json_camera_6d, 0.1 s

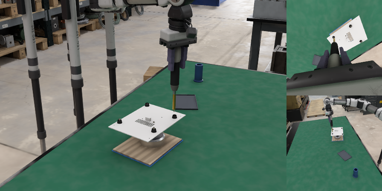R 107 -96 1166, -3 90 44, -85 21 -48, 34. Base. Camera 670, -1 -92 -40
{"arm": {"position": [0.107, -0.096, 1.166], "rotation": [0.528, 0.387, -0.756, -0.849, 0.213, -0.484], "gripper": 0.034}, "base": [0.000, 0.000, 0.000]}

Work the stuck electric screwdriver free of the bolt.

{"arm": {"position": [0.107, -0.097, 1.166], "rotation": [0.528, 0.387, -0.756, -0.849, 0.213, -0.484], "gripper": 0.000}, "base": [0.000, 0.000, 0.000]}
